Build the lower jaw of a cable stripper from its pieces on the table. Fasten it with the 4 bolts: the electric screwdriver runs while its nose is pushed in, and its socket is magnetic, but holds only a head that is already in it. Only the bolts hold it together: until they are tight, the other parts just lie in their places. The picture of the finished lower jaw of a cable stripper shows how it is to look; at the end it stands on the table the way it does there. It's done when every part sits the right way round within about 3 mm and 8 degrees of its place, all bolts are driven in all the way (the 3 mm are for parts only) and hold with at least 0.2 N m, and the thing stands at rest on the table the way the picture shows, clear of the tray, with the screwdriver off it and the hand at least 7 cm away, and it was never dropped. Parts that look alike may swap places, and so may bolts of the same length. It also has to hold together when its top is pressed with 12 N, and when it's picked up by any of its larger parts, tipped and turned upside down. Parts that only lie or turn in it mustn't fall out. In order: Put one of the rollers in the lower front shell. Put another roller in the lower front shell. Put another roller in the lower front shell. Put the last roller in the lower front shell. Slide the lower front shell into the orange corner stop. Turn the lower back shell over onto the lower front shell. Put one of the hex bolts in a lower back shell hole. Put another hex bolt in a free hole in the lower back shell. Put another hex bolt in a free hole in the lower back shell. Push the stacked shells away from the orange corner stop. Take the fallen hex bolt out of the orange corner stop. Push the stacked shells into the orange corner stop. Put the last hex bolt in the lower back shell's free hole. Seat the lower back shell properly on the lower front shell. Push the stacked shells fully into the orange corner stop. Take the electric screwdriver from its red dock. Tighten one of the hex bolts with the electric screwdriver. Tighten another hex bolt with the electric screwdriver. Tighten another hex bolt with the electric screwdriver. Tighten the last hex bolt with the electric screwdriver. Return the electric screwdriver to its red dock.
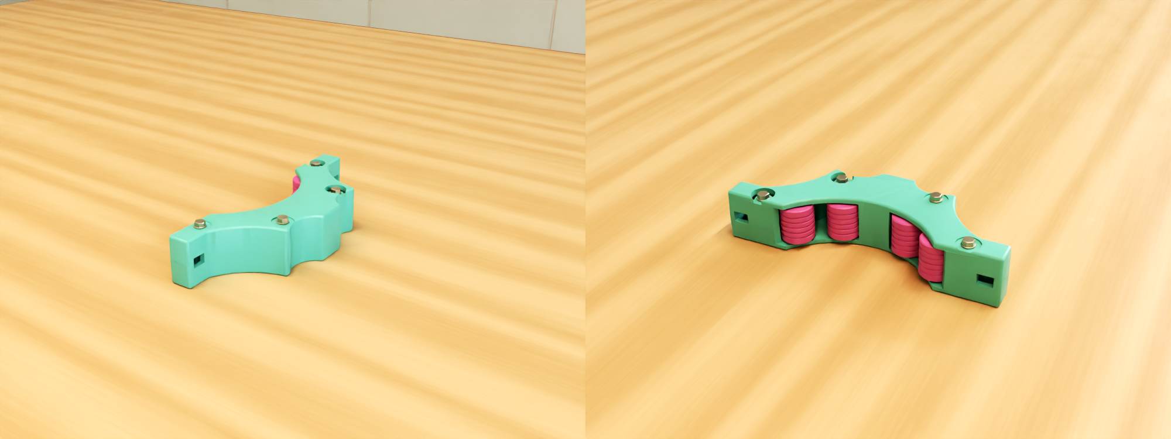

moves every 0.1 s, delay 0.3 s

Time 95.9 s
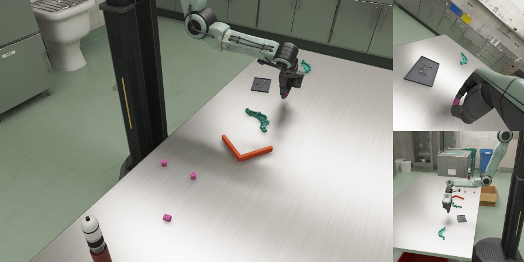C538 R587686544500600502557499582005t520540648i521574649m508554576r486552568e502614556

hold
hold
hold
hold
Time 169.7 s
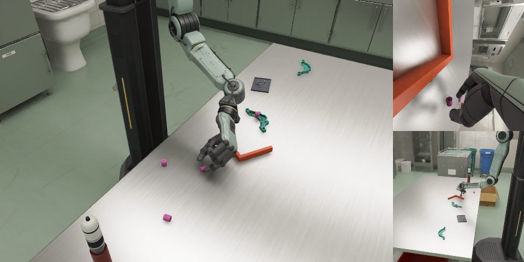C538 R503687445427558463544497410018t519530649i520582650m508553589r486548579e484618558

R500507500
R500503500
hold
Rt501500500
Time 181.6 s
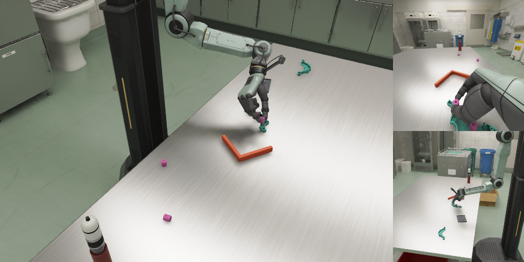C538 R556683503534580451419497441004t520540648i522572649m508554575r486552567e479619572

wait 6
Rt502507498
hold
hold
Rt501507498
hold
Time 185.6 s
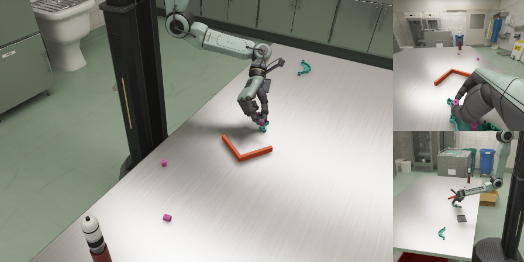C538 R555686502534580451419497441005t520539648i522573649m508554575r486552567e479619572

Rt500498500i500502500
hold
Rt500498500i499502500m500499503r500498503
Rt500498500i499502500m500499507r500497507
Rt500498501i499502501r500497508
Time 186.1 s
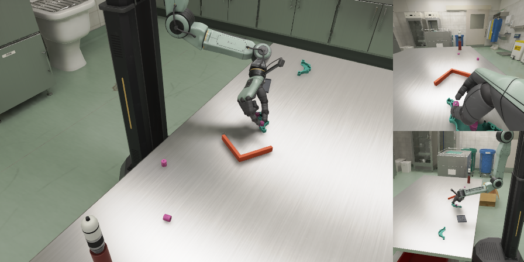C538 R555686502534580451419497441008t519537648i522575649m508554575r486552567e479619572

Rt500498501m500500504r500499507
Ri500501500m500498505r500500505
Rm500498505r500500503
Rm500499504
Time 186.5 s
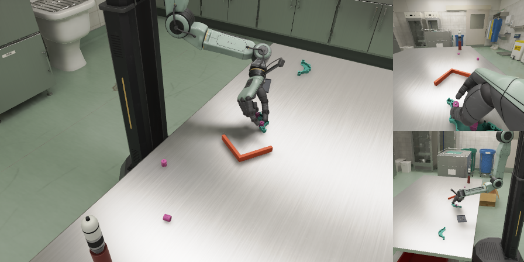C538 R555686502534580450419497441012t519534649i521578650m508553582r486548576e479619572

Rm500501502r500500501
Rm500501502
hold
Rm500501502
hold
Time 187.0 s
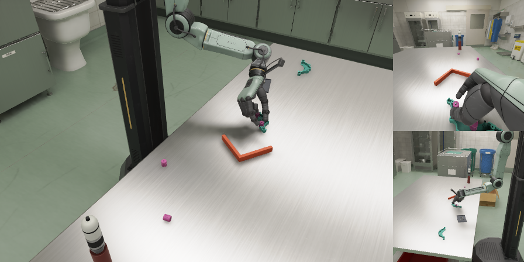C538 R555686502534580450419497441012t519534649i521579650m508551589r486549580e479619572

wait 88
R500498500
R500495500
R498491499501499501500
R495487496503498502500t500499500i499501500
R490485492505497504500t500497500i499503500
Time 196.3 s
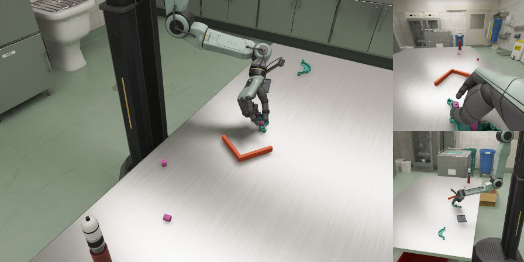C538 R556685502534580451420497441013t519534649i521579650m508552590r486549580e479619572

R483484487506496506500
R477485484508494508500
R474487482510492509500
R473489481510492510500
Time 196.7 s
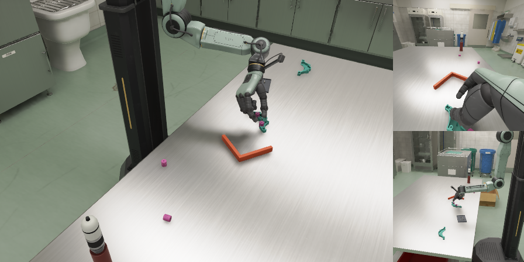C538 R551679499531585458423497437016t519531649i520581650m508552590r486549580e474619573

R472490480510492511500
R472491481510492512500
R473492482509492513500
R473494481508492513500
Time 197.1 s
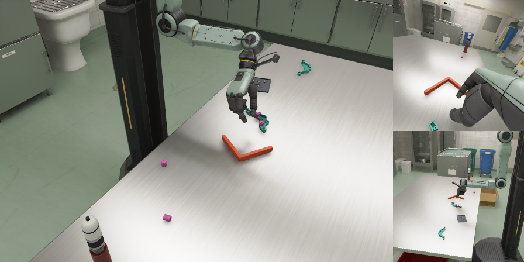C538 R539674492522595477432497427017t519531649i520582650m508552590r486549580e470619575

R473497481508492513500
R473499481508492513500
R474499482507492514500
R474499483507492514500
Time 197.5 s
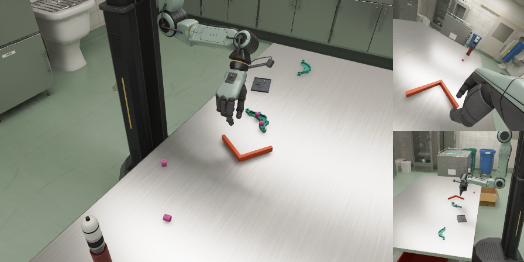C538 R526672484505600492442497418017t519531649i520582650m508552590r486549580e473619574

R474499483506491514500
R474499482506491514500
R474501482505492515500
R474502482504492515500
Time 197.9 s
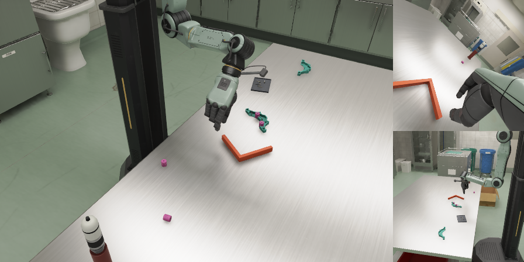C538 R513672477485599503455496411017t519531649i520582650m508552590r486549580e476619570

R474503483505492515500
R474503483504492515500
R473504482503492515500
R473507483503492515500
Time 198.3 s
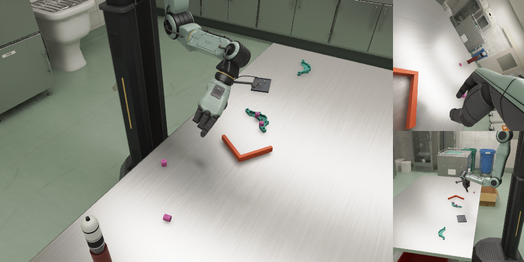C538 R502672470466594508466495406017t519531649i520582650m508552590r486549580e478619567

R473507484502492515500
R474508484501491515500
R474511484501491516500
R475513484501492515500
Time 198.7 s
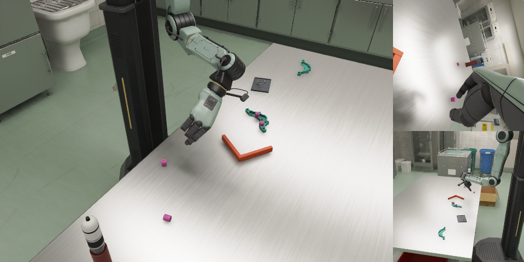C538 R489674462444583508479495402017t519531649i520582650m508552590r486549580e480619563

R476513484500492514500
R480513487499493512500
R485513492499494509500
R490511496499496506500
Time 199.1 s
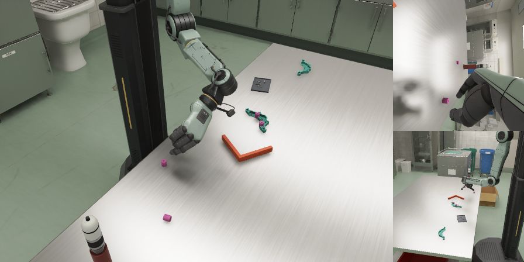C538 R475679453425566501494494400017t519531649i520582650m508552590r486549580e480618559

R495508498
R499504499
hold
hold
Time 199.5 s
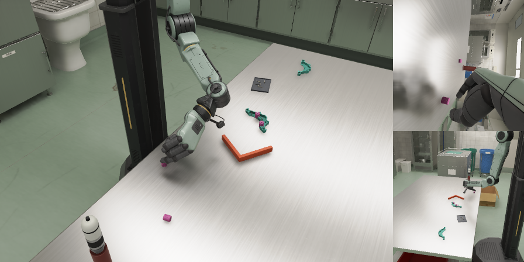C538 R470683451419558496500493400017t519531649i520582650m508552590r486549580e481618557

R500500500
hold
R500500500500500501500
hold
R500500500
hold
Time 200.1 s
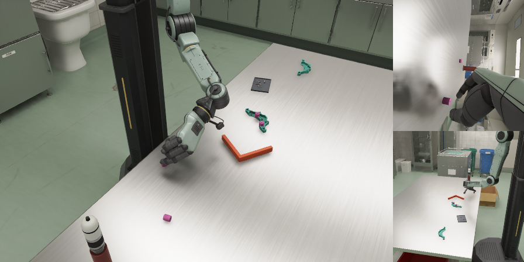C538 R470684451418558496500493400017t519531649i520582650m508552590r486549580e481618557

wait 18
R500502500
R500505500
R500507500
R500510500501500500500
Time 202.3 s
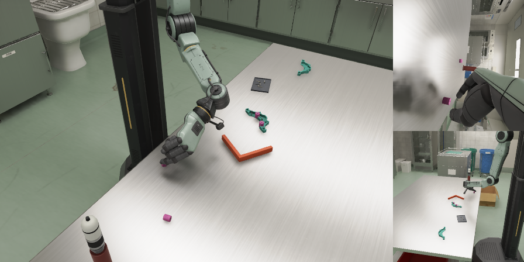C538 R470684451418557496500493400017t519531649i520582650m508552590r486549580e481618557

R500511500
R499510501
R500507501
R500503500
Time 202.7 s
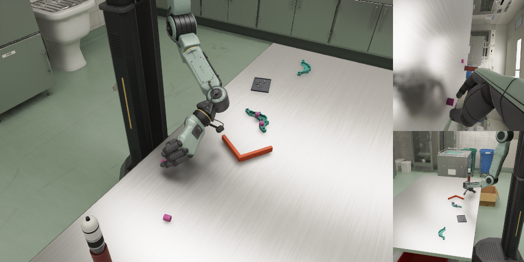C538 R470688450418557496500493400017t519531649i520582650m508552590r486549580e481617555

R500501500
hold
Rt500504500i500498500
Rt500502500i500499500
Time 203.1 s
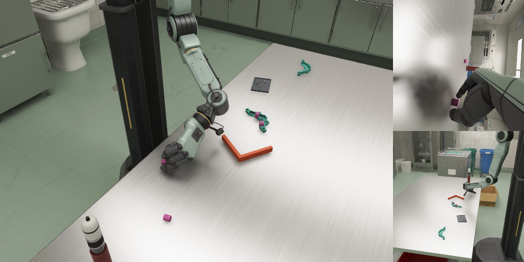C538 R470690451418557496500493400017t519531649i520582650m508552590r486549580e482617554

Rt501506499i501496499m500500498r500500499
Rt501509498i501492498m500499496r500500496
Rt501510498i501491498
Rm500500496r500500496
Rt500505499i500496499m500500496r500500497
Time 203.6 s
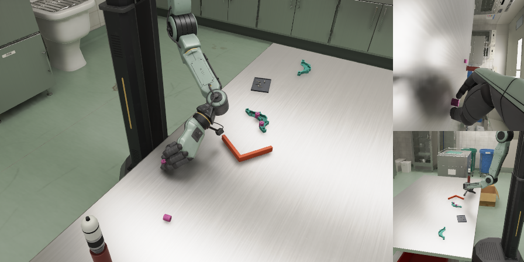C538 R470690451418557496500493400008t520537648i521577649m508552588r486549578e482617554

Rm500500496r500500497
Ri500495499m500500496r500501497
Rt501505498i501495499m500500496r500501497
Ri501494499m500500496r500501497
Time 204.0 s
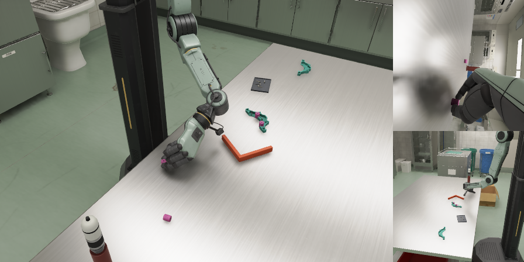C538 R470690451418557496500493400003t520541647i521574648m509552582r486549573e482617554

Rm500501497r500501497
hold
Rt500506499m500502498r500501498
Rr500501499
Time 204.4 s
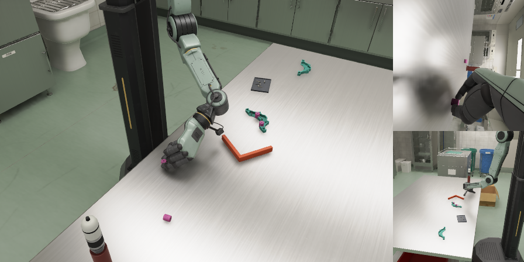C538 R470690451418557496500493400003t520541647i521573649m509552577r486550569e482617554

hold
hold
Ri501494498
hold
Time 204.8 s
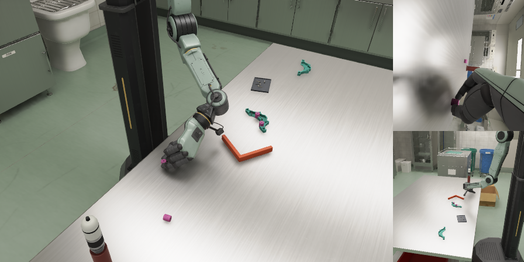C538 R470690451418557496500493400004t520541647i521573649m509554576r486551568e482617554

hold
hold
hold
hold
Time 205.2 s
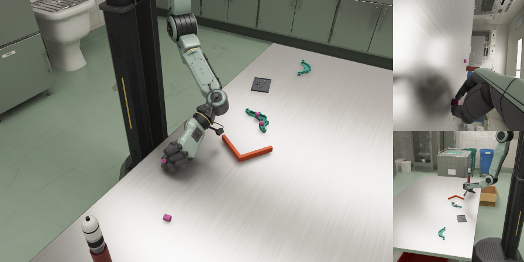C538 R470690451418557496500493400004t520541648i521573649m509554576r486551568e482617554

R500498500
R501496500t501507499
R501491500500499499500
R502487500500499497500t501507498
R504486500500498494500i501493499
R507487500501497492500t501507498
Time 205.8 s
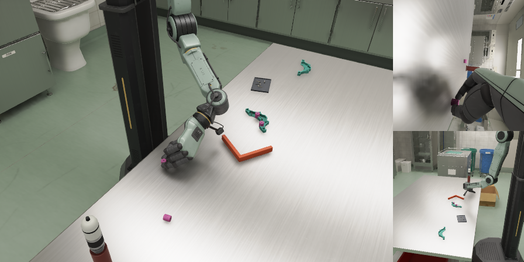C538 R470689451418558496500494400003t520541648i522573649m509554576r486551568e481618556

R510490499502496488500
R512493498502495485500t501508498i501492498
R513494498502494484500
R513494498502494484500
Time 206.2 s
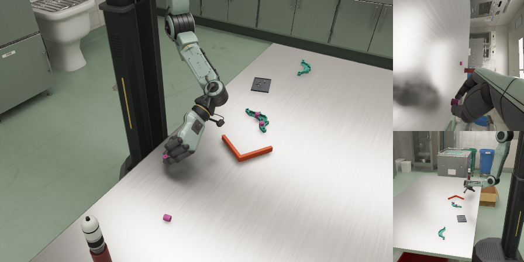C538 R473684451425566494504495400003t520541648i522573650m509554575r486551568e479619561

R513495498502494484500
R513497499503494484500i501491498
R513498498503495484500
R513499497504495483500
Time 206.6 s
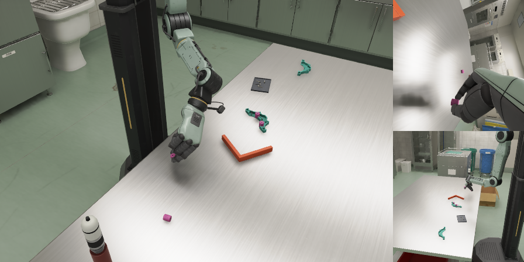C538 R480681449444582490511496401003t520541648i521573650m509554575r486551568e476619566

R512499497504494483500
R512499497504494484500i501492497
R513500498505495484500
R513501497505495484500
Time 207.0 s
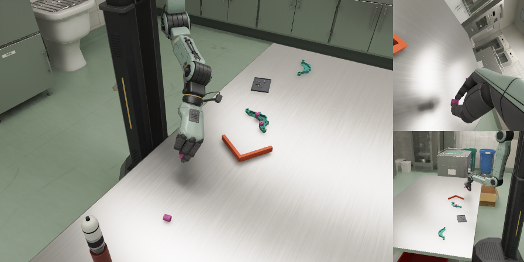C538 R487681449467594492519498402003t520541648i521573650m509554575r486551568e475619566

R513501497505495484500
R513501497506495484500
R514501496507495484500
R514503497507495484500
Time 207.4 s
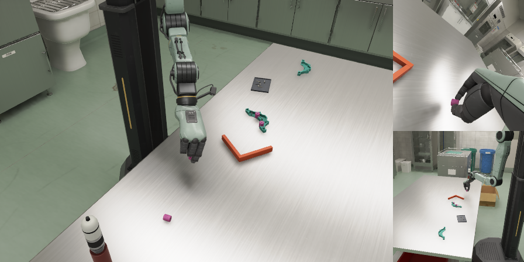C538 R493681448491600497527499404003t520541648i521573649m509554575r486551568e475619562

R513504497507495484500
R512505497507495484500
R512505496507495485500
R513506496508495485500
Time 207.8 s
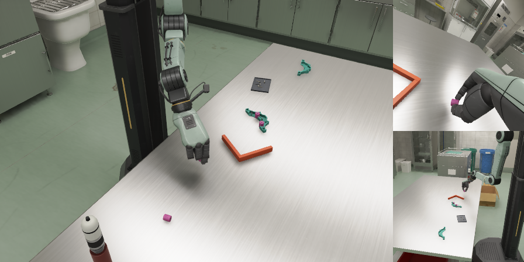C538 R501682447515599507535502406003t520541648i521573649m509554575r486551568e474617554

R513507495508495485500
R512507495507496486500t502508498
R511508497506497489500
R508509498505497492500
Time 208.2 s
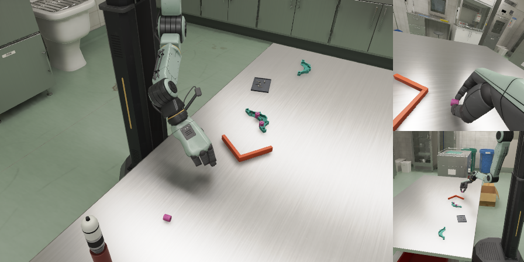C538 R507684446536591520543503410003t520541648i521573649m509554575r486551568e472614542

R504508499503498495500
R501507500501500498500t500508498
R500505501
R501503500
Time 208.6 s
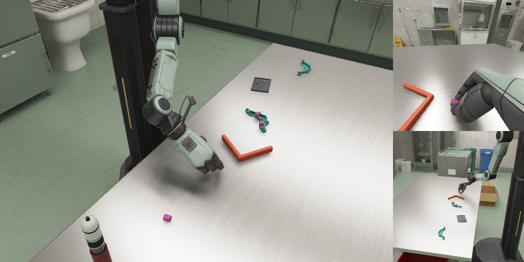C538 R512688445548582530548504413003t521541648i521573649m509554575r486551568e471610531

R501502500
hold
hold
hold
